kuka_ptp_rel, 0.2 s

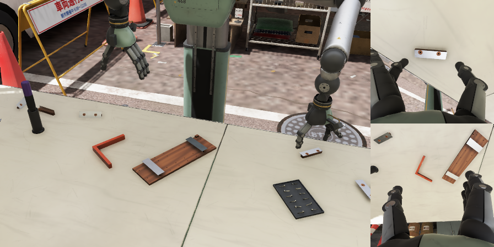R joints 114 21 -107 86 -84 23 63, 576 -115 319, 0 0 -100, 0 100 0, 126, tips 0 -75 145, 23 74 147, 0 74 147, -23 74 147. L joints 97 77 -125 93 -62 0 -125, 422 536 62, -1 1 -100, 63 -78 -1, 101, tips 0 60 145, 23 -102 129, 0 -58 147, -23 -102 129. Torso joints 761. Base. Camera 1524 389 808, -80 -24 -56, -30 96 1

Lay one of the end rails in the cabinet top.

L: PTP_REL {A1 -0.37, A2 -0.17, A3 -0.06, A4 -0.30, A5 0.42, A6 0.06, A7 -0.09}
L: GRIP(100.4)
